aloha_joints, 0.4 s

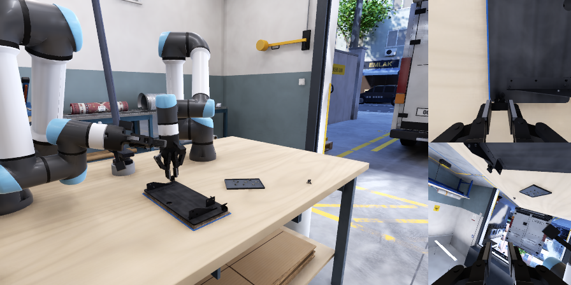R joints 10 26 148 250 42 -30, 407 -43 212, 52 84 -17, -83 45 -32, 24. L joints 39 2 136 141 93 -143, 283 80 58, 6 1 -100, -3 -100 -1, 24. Camera 1067 -408 379, -72 66 -22, 67 74 0
[0.684, 0.042, 2.373, 2.455, 1.616, -2.488, 0.28, 0.169, 0.452, 2.592, 4.362, 0.735, -0.519, 0.28]

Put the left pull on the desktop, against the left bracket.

[0.684, 0.050, 2.374, 2.463, 1.616, -2.489, 0.00, 0.169, 0.452, 2.592, 4.363, 0.735, -0.518, 0.28]
